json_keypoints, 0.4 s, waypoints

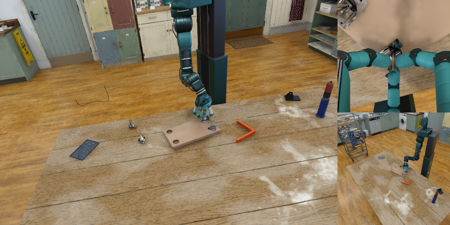R 142 331 52, -2 -2 -100, 33 -94 1, 10, tips 0 -14 135, 11 6 136, -11 7 135. Base. Camera 703 1308 870, -27 -78 -56, -91 40 -11
{"arm": {"points": [144.4, 333.5, 171.9, 137.5, 344.9, 51.7, 147.3, 316.9, 52.2], "thumb": [0.0, -14.0, 135.3], "index": [10.6, 6.1, 135.9], "middle": [-11.4, 6.6, 135.4]}, "base": [0.0, 0.0, 0.000]}

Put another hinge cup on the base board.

{"arm": {"points": [144.4, 333.7, 172.9, 136.1, 349.1, 52.7, 148.7, 313.2, 53.3], "thumb": [0.0, -18.5, 136.5], "index": [15.6, 8.8, 136.1], "middle": [-16.2, 9.6, 136.2]}, "base": [-0.1, 0.0, 0.000]}
